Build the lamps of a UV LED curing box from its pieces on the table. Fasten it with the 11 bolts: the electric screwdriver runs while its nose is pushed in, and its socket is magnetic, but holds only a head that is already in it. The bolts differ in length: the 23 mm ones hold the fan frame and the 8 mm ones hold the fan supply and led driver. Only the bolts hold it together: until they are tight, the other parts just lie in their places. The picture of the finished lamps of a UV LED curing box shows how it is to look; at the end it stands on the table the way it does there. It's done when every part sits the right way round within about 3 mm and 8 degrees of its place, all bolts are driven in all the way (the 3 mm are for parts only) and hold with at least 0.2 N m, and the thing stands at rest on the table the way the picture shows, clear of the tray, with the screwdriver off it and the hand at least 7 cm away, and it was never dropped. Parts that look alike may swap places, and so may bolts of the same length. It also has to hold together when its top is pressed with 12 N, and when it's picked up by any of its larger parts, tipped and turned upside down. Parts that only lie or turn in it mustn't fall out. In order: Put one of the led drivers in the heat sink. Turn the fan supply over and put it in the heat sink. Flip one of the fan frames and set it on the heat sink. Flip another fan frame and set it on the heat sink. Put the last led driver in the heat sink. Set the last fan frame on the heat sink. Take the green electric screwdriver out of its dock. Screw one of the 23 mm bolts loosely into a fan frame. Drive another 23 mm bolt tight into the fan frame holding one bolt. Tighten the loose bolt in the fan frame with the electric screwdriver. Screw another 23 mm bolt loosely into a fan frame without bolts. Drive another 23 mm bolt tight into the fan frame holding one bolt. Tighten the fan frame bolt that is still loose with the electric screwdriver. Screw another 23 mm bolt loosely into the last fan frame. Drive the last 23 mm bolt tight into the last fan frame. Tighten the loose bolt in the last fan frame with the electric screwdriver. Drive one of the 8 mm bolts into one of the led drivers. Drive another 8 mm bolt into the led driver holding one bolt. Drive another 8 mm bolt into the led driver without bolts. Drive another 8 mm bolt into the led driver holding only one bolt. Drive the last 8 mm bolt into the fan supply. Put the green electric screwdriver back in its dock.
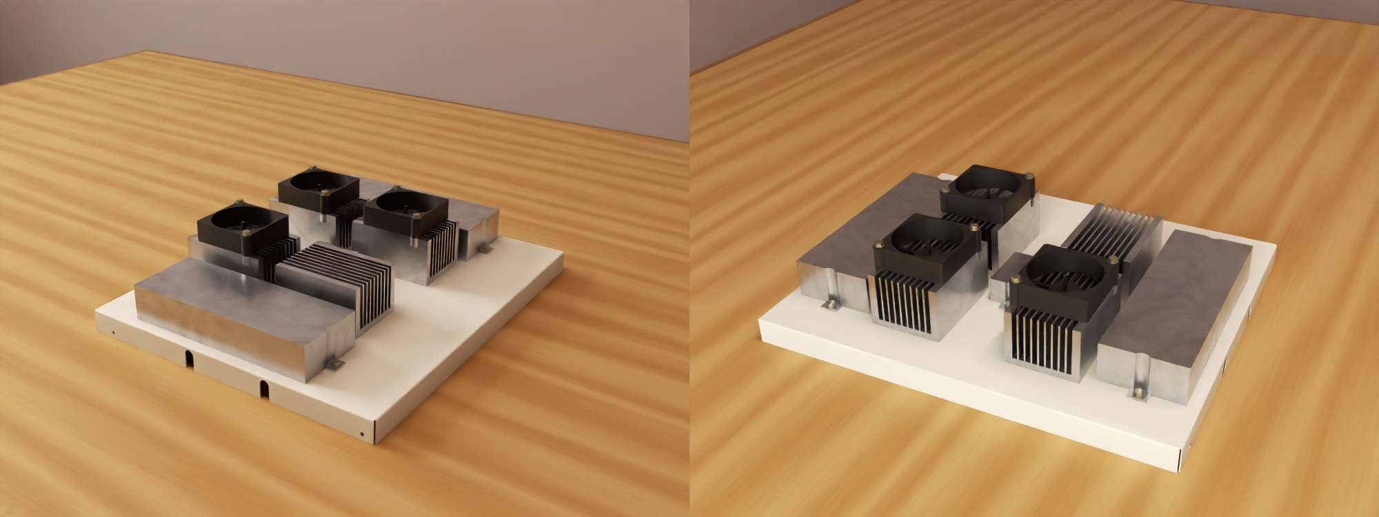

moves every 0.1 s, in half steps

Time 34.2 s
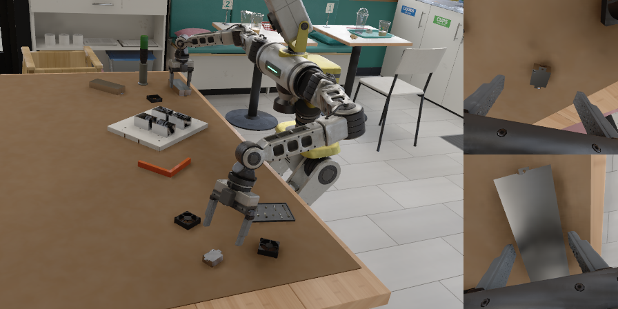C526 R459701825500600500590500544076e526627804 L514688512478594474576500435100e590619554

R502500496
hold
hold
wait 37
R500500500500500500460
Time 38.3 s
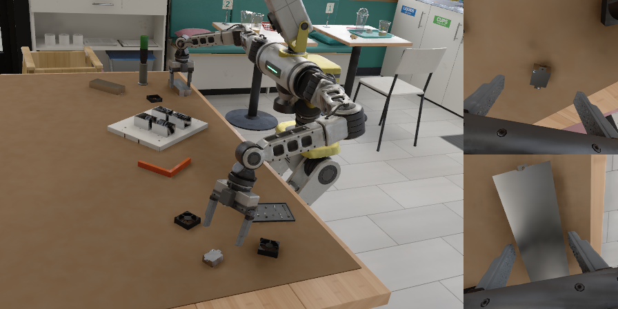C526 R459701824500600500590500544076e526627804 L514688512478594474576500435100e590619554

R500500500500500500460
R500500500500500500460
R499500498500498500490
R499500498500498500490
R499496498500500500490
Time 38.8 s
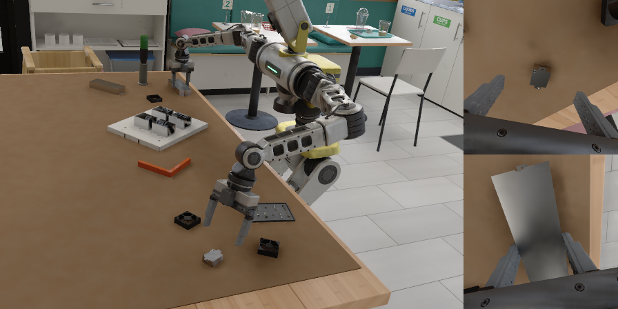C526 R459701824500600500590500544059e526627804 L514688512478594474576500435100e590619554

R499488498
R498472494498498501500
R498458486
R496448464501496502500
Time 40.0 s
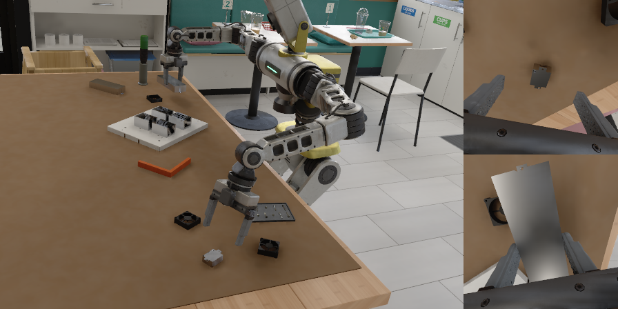C526 R453682782501600500580499560059e523625803 L514688512478594474576500435100e590619554

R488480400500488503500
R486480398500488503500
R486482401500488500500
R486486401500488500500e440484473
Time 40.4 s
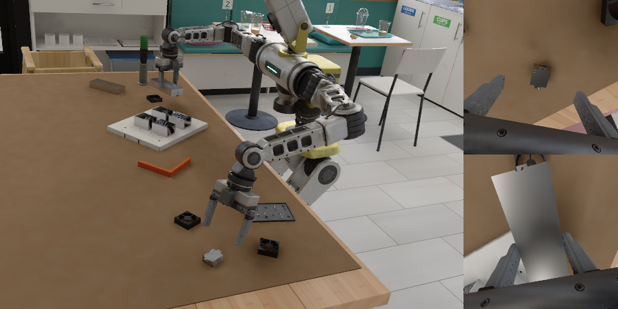C526 R451680762500600500575500566059e512624800 L514688512478594474576500435100e590619554

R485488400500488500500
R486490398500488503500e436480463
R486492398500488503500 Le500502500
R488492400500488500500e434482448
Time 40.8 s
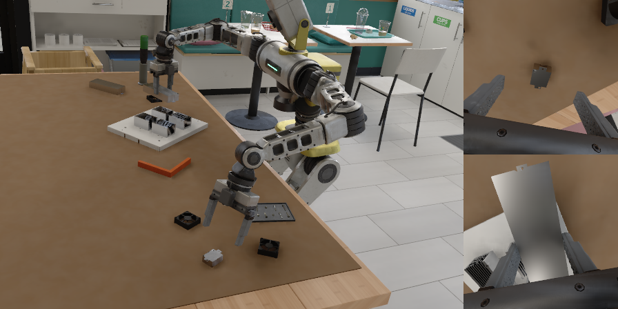C526 R447679737500600500568500573059e498621791 L514689512478594474576500435100e589617554

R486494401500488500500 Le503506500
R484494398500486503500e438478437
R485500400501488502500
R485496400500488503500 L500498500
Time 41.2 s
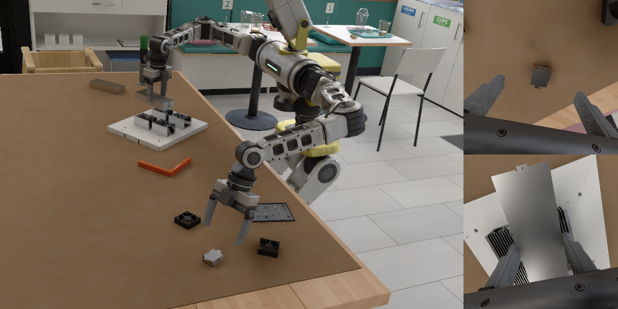C526 R444678717499600501562500579059e484617777 L514688512478594474576500435100e589617554

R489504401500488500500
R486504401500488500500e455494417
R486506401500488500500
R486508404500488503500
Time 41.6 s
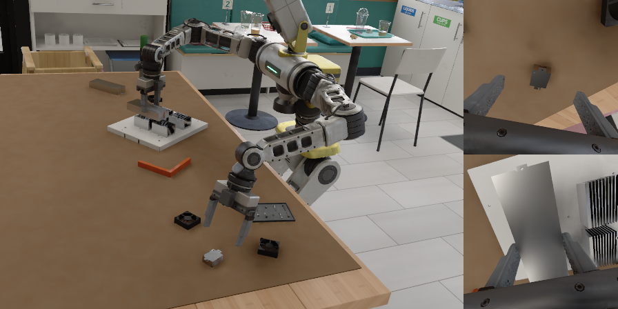C526 R441681692500600501553499585059e473617759 L514688512478594474576500435100e590619554

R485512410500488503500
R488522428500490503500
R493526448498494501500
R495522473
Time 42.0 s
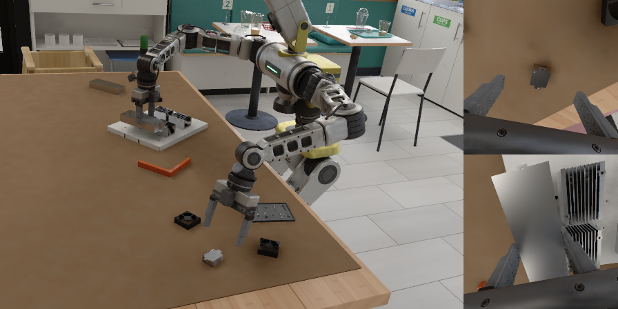C526 R439687678500600500548500588059e469619743 L514688512478594474576500435100e590619554

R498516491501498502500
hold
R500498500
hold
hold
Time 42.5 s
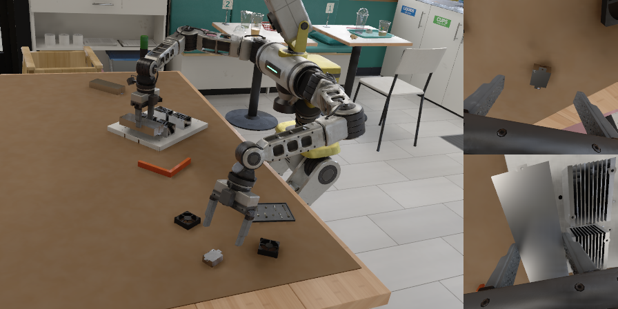C526 R438689677499600501547500588059e469621741 L514688512478594474576500435100e590619554

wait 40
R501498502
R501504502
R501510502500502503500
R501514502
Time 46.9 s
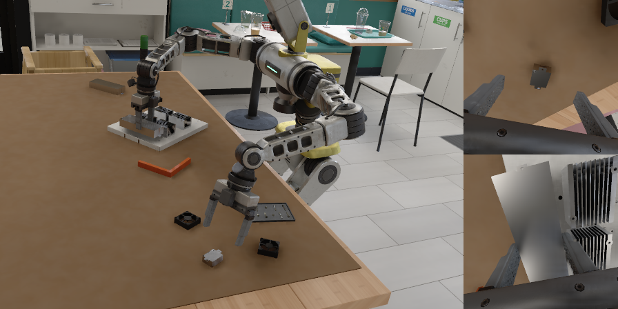C526 R439691678498600500548500588059e469622742 L514688512478594474576500435100e590619554

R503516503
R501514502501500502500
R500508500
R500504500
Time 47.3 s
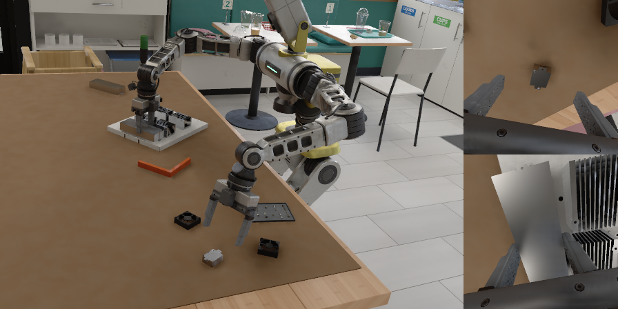C526 R439695678498600501548500588059e469623741 L514688512478594474576500435100e590619554

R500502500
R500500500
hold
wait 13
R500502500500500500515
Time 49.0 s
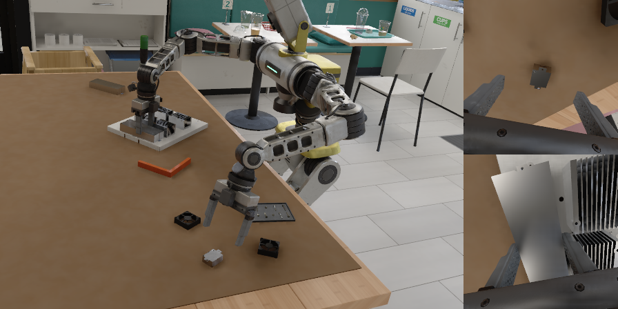C526 R439696678498600501548500588059e469624741 L514688512478594474576500435100e590619554

R500502500500500500503
R500500500501500502500
R503500503504500499500
R501498502509500495500
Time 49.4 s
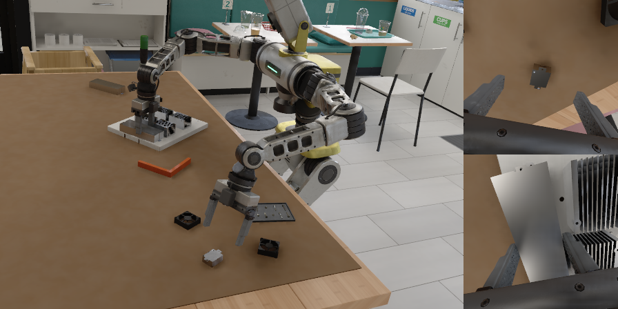C526 R439696678498600502548499588062e469624741 L514688512478594474576500435100e590619554

R499494498518500490500
R494492500525502486500
R489490502533504483500
R482490507533506480500
